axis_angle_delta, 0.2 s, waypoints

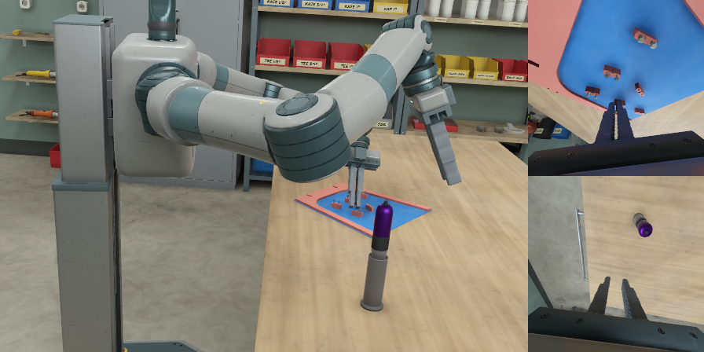R 585 -419 312, 40 -14 -90, 19 98 -6, 27. L 593 128 33, -14 -62 -77, 99 -11 -10, 6. Base. Camera 103 -1354 632, 14 93 -33, 99 -13 6

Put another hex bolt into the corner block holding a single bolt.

right position: 0.0 0.0 0.0; rotation: -0.99 0.09 0.08 0.1
left position: 0.0 -0.1 -0.1; rotation: 0.25 -0.97 -0.01 0.2; gripper: 0.0
base: 0.0 0.0 0.0
